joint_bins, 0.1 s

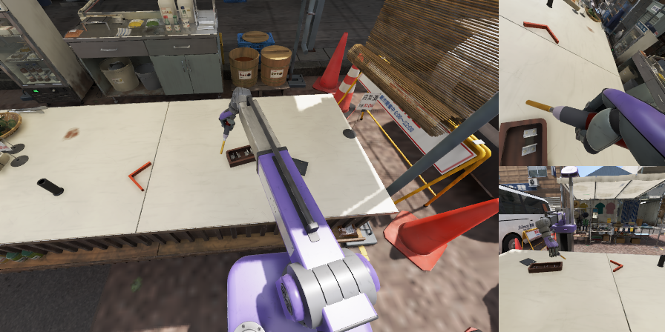R joints -10 87 262 22 -70 -56, 807 204 926, -7 -15 -99, 47 87 -17, 2, tips 13 43 118, 21 62 123, 4 57 122, -12 57 120, -27 58 108. Torso joints 683. Base. Head -5 54. Camera 30 165 1653, 58 -5 -81, -9 -100 0

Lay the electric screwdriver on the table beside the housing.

129 125 124 137 132 135 0 128 128 128 128 128 128 128 128 128 128 128 128 128 128 128 128 128 128 128 128 128
